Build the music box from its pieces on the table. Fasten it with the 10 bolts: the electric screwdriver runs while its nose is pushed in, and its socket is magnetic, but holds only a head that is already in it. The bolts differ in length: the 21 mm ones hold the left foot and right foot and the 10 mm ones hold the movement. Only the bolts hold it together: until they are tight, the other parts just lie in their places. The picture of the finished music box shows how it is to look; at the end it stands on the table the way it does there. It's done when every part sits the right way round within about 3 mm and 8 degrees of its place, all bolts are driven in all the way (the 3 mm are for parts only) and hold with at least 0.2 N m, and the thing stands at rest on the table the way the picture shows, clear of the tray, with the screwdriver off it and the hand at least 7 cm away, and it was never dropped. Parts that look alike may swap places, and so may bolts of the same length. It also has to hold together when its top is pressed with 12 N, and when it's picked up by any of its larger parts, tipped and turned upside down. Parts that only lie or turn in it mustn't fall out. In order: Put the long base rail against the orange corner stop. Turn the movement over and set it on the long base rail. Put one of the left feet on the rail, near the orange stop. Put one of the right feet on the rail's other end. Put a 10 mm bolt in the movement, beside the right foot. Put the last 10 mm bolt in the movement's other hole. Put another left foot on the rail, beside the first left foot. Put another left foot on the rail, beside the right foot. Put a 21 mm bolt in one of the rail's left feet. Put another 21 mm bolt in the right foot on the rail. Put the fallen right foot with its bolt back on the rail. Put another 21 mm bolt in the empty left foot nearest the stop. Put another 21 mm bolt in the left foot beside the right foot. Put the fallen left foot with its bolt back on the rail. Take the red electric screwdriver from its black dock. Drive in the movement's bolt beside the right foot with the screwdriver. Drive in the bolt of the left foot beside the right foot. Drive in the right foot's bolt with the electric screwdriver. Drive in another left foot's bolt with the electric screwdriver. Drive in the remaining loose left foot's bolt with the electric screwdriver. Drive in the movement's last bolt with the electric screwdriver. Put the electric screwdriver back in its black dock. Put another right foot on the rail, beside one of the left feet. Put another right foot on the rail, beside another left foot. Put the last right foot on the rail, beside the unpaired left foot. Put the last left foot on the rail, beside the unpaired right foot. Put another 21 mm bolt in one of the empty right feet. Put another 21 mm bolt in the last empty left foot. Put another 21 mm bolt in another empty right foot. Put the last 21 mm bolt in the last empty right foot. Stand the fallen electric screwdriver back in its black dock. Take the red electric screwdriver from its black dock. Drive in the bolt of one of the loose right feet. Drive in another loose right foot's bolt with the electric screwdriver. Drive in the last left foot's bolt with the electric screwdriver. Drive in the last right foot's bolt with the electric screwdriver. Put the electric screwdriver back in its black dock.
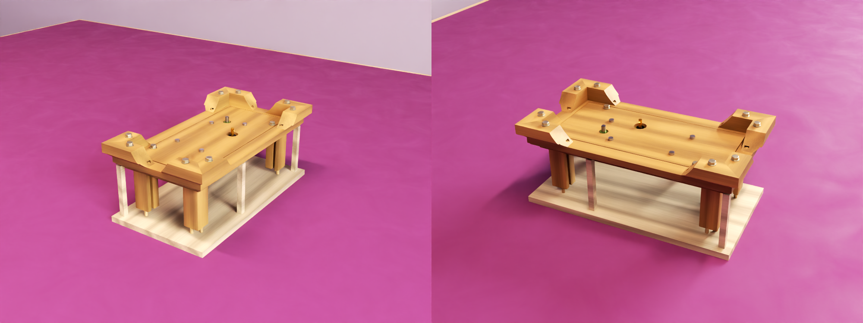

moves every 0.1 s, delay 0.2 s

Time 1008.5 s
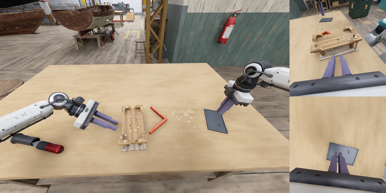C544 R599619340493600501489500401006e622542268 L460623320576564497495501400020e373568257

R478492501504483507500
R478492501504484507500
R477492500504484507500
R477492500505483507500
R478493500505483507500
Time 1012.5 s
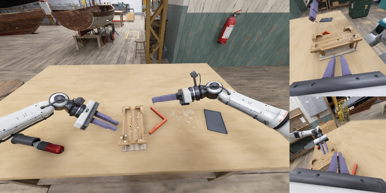C544 R504598342406532514528546584006e611571272 L460624320576564497495501400020e373568257

R480499501517495506500
R480500500517496506500
R480500500517497505500
R481501501517497505500
R483504500515498504500
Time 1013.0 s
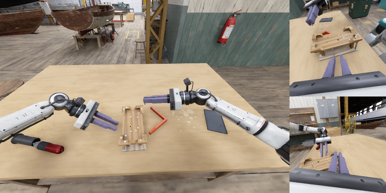C544 R493597343403518514517518597006e603582273 L460624320576564497495501400020e373568257

R487506500511499503500
R492508500507499502500
R496511500
R498509500501500500500
R500506501
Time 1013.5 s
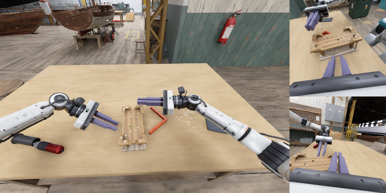C544 R487601343401510513514501599006e596590272 L460624320576564497495501400020e373568257

hold
hold
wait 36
R500501500
R501502500
R501502500499500501500
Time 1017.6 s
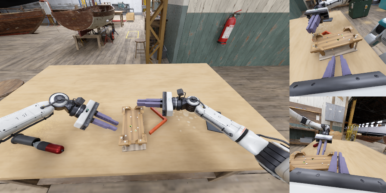C544 R487603343402511514514501599006e595590272 L460624320576564497495501400020e373568257

R500502500
R500502500
R500502500
R500503500
R500503500
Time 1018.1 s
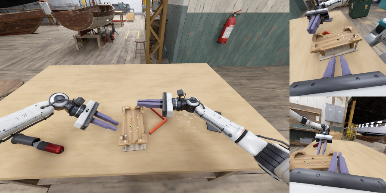C544 R487604343401510514514502599006e595591272 L460624320576564497495501400020e373568257

R500504500
R500504500500500499500
hold
hold
hold
hold
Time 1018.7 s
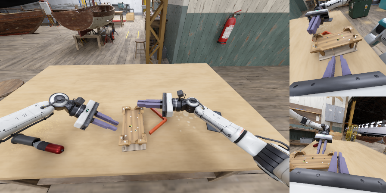C543 R494597344401509513513501599006e601584273 L466616320576564497495501400020e380561257

hold
R500502500
R500499500
R500498499
R499498499
R499500500
R500502500
R500503500
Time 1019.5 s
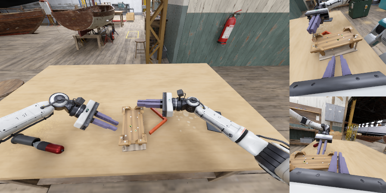C544 R487604343401510514514502599006e595591272 L460624320576564497494501400020e373568257

R500503500
R500502500
hold
hold
hold
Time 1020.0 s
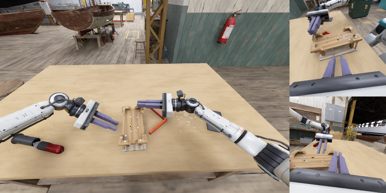C544 R487605343401510514514502599006e594591271 L460624320576564497495501400020e373568257

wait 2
R500501500
R500503500
R500504500500500500509
R500504500
R500504500
R500504500
R500503500
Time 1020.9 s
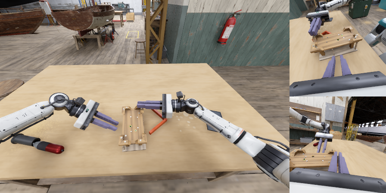C544 R487607343401510514514501599007e594592271 L460624320576564497495501400020e373568257

R500502500
hold
R499501500
hold
R500501500
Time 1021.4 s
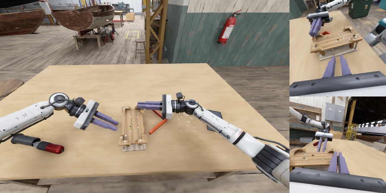C544 R487608343401510514514501599007e593592271 L460624320576564497495501400020e373568257

hold
R500501500
R500501500500500500514
R500501500500500500507
hold
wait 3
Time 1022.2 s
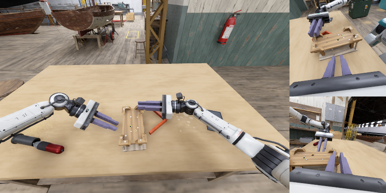C544 R487608343401510514514502599021e593593271 L460624320576564497495501400020e373569257

hold
hold
hold
hold
hold
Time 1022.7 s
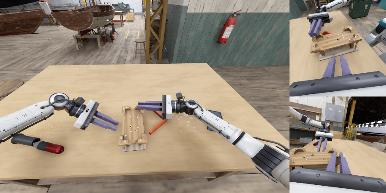C544 R487608343401510514514501599014e593593271 L460624320576564497495501400020e373568257

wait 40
R499498500
R499497500
R500496500
R501494500
R500492500
R500490500
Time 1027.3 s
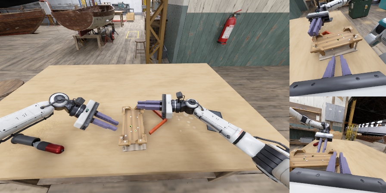C544 R487606343401510514514502599014e594592271 L460624320576564497495501400020e373569257

R502489500499500500512
R505490499495500499500
R508493498492501498500
R514497499488502496500
R517502498485502495500
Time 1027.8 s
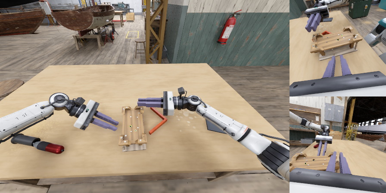C544 R489601342402513514515508599020e598588272 L460624320576564497495501400020e373569257

R519504498484503495500e518480501
R519505497483503495500
R520505497483504495500
R519505496483504495500
R520506497484505495500
